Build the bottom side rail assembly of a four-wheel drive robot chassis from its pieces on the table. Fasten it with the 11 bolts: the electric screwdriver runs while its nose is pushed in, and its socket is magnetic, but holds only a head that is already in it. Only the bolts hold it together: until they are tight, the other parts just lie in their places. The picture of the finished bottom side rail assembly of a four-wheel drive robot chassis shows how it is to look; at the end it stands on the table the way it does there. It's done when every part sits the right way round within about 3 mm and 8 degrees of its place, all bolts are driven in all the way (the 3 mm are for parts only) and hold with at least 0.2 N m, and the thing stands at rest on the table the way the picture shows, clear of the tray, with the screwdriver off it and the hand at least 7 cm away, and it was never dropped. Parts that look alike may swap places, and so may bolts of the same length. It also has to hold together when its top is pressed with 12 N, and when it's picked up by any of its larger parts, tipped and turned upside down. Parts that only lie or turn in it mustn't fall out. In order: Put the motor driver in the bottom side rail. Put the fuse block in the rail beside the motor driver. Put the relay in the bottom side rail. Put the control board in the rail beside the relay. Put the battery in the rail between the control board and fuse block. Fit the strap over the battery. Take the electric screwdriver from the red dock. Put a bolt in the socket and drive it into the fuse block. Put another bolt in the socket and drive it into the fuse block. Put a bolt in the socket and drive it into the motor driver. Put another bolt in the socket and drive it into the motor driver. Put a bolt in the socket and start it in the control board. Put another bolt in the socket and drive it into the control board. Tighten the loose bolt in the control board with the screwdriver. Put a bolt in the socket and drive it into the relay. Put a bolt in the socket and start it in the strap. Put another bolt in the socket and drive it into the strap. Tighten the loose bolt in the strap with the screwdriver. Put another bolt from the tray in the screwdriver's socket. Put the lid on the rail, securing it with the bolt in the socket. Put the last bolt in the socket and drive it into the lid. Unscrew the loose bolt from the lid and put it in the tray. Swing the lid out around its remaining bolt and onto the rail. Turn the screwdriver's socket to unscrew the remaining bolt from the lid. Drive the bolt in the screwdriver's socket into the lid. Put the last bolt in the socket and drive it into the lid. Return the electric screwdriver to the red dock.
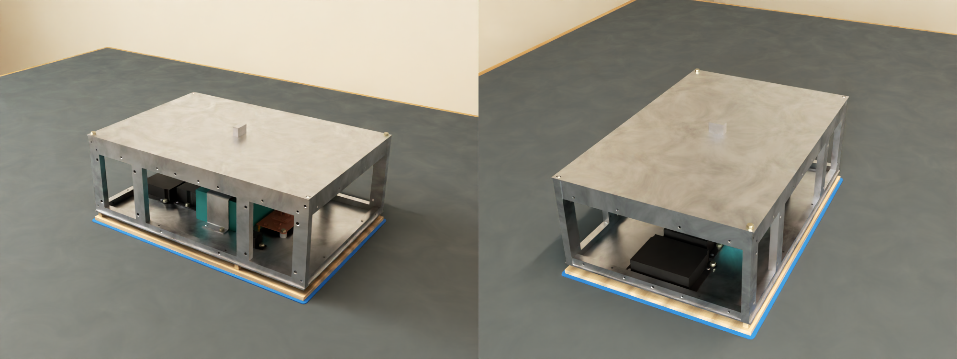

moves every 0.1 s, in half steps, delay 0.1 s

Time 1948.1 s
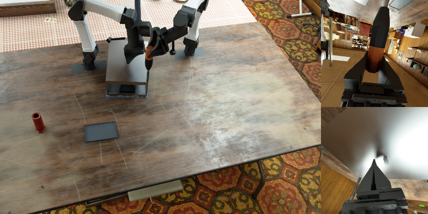C551 R484795556515594471517527595000 L509753526414530460542500409034

hold
hold
hold
hold
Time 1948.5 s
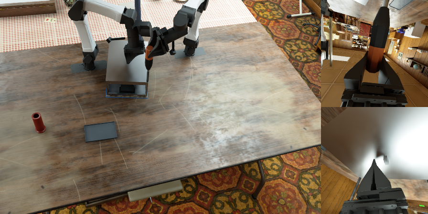C551 R484795556515594471517527595000 L509753526414530460542500409034

hold
hold
hold
hold
